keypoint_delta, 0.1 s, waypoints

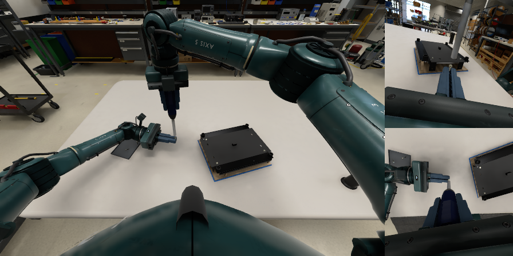R -69 265 369, 0 100 -1, 99 1 17, 29. L -79 440 370, 98 7 -17, -17 0 -99, 2. Base. Head 0 45. Camera 1288, 0 71 71, 100 0 0

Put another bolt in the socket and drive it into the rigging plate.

R499498498529501507473500498 L499499499499500496501500505 B500499500 E501500
